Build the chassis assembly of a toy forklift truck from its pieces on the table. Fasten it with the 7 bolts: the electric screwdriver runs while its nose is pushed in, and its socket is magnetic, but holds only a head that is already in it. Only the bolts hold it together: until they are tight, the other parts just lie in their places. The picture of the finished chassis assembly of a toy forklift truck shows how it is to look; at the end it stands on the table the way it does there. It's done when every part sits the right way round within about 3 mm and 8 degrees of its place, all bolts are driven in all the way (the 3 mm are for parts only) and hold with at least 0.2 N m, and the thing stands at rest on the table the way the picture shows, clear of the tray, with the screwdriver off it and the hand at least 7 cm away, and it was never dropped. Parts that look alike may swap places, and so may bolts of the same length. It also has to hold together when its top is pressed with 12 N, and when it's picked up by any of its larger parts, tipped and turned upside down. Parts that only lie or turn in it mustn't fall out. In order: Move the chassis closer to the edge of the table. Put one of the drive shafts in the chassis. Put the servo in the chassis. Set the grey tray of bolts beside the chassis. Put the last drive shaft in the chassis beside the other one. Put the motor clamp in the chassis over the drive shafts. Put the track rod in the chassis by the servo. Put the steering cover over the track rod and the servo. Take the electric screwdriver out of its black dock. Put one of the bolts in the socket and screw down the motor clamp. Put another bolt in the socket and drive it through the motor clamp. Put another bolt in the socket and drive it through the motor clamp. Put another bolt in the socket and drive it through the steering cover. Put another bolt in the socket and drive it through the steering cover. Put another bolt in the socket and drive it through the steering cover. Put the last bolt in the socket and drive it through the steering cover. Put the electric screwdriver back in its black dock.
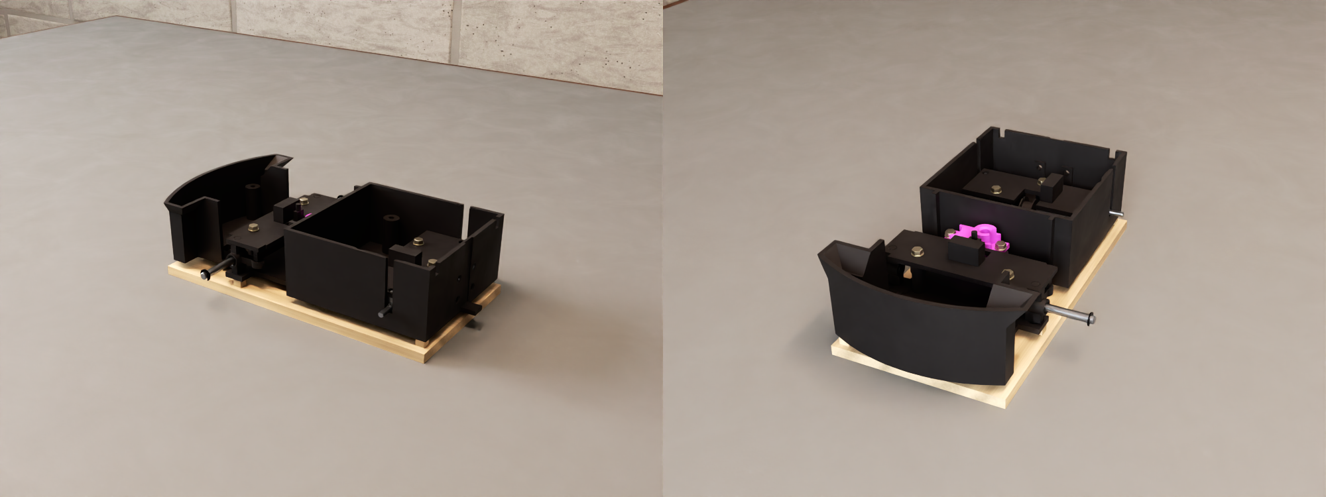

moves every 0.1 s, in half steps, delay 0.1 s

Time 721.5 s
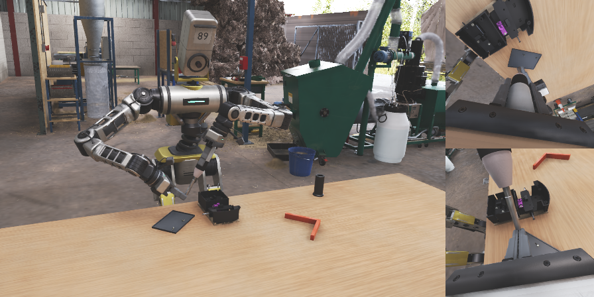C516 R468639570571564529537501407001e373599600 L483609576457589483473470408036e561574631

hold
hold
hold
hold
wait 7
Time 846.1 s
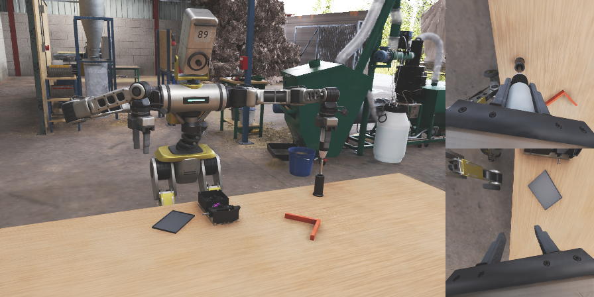C516 R428598577499600499566501425060e363567596 L609605634500600500514501401036e591562703

L500532500
L500538500
L498544500
L498548500
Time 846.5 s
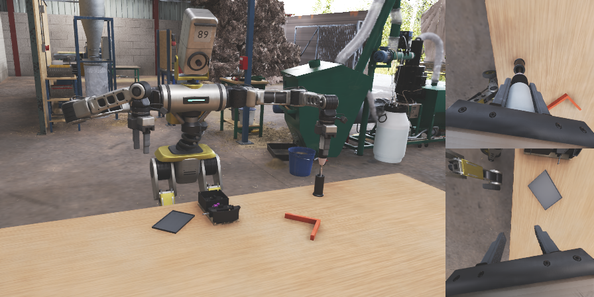C516 R428598577499600499566501425060e363567596 L609614634500600500514500401036e591563704

L500548502
L500540502
L500528500
L500520500
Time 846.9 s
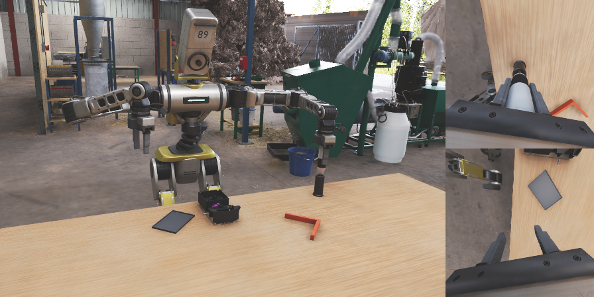C516 R428598577499600499566500425060e363567596 L609624634500600501514501401036e591564704

L500516500
L498512500
hold
L500500500500500498500
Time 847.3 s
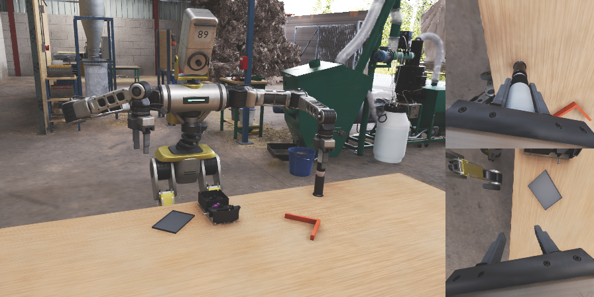C516 R428598577499600499566500425060e363567596 L609627634500600501514501401036e591565703

hold
hold
L502500500500500500520
hold
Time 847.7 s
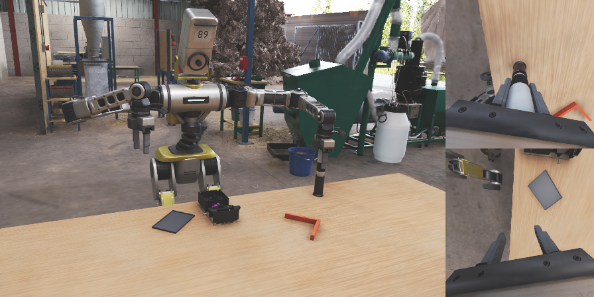C516 R428598577499600499566500425060e363567596 L609627634500600500514500401045e591565704

hold
hold
hold
L500488500
L500472500
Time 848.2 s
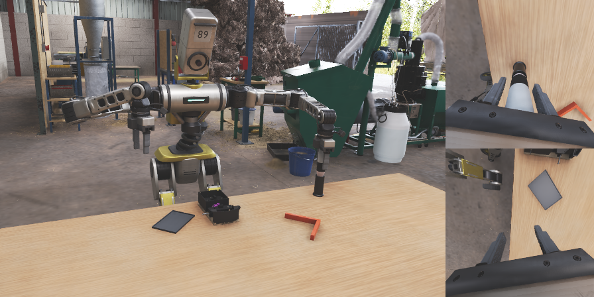C516 R428598577499600499566500425060e363567596 L609626634500600501514501401056e591565704

L498452500
L498436500
L500426500
L500426500
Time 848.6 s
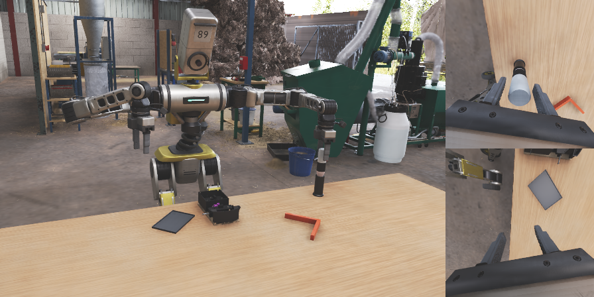C516 R428598577499600499566500425060e363567596 L609611634500600500514500401056e591563704

L498430500
L500432500
L500444500
L500462498
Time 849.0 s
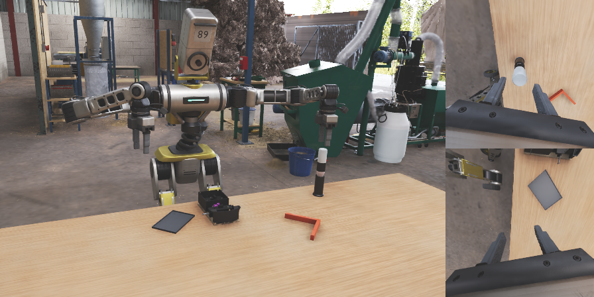C516 R428598577499600499566500425060e363567596 L609598634500600500514500401056e591561702

L500480500
L500492500
hold
hold
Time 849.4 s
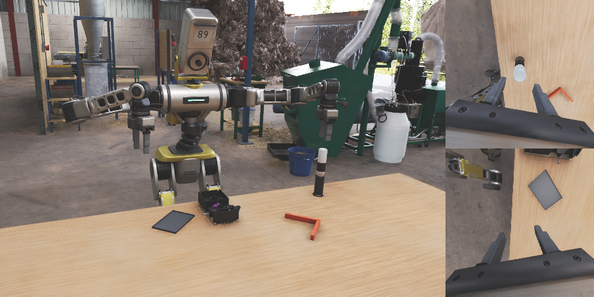C516 R428598577499600499566500425060e363567596 L609595634500600500514500401056e591561701

Le501518496
Re500500500
Le500506498
Re498492502
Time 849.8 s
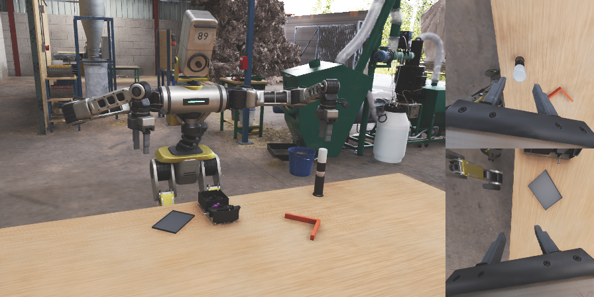C516 R428597577499600499566500425060e364568595 L609595634500600500514500401056e591562700

Le500506498
Re498494502
Le500510498
hold
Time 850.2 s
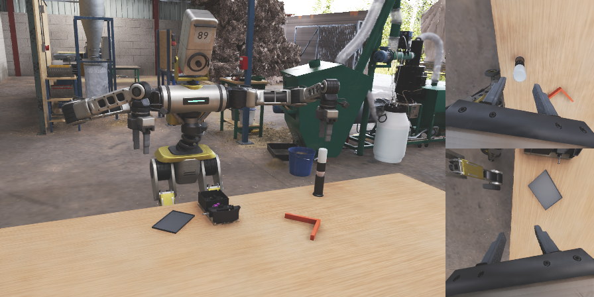C516 R428598577499600499566500425060e364568595 L609596634500600500514500401056e591562701

hold
hold
hold
hold
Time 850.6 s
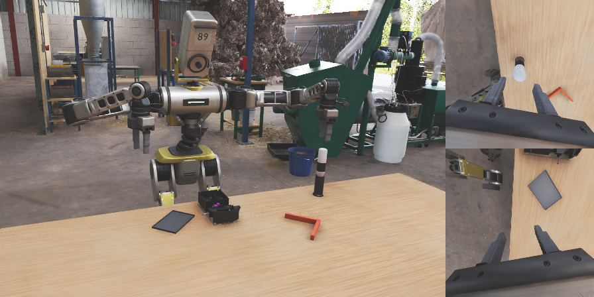C516 R428598577499600499566500425060e364569595 L609595634500600500514500401056e591563700

hold
hold
hold
hold
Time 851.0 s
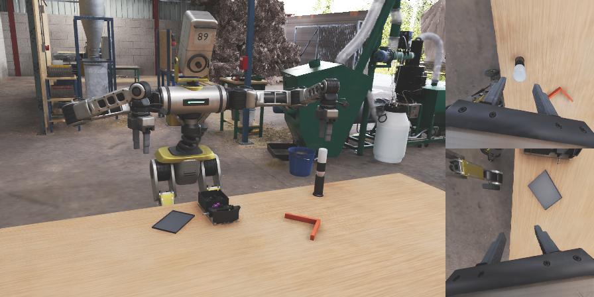C516 R428598577499600499566500425060e364569595 L609596634500600500514500401056e591563700

hold
hold
hold
hold
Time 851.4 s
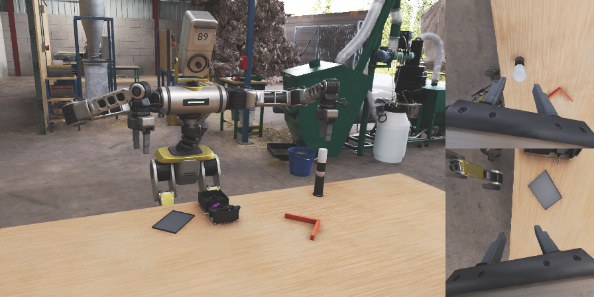C516 R428598577499600499566500425060e364569595 L609596634500600500514500401056e591563700

done
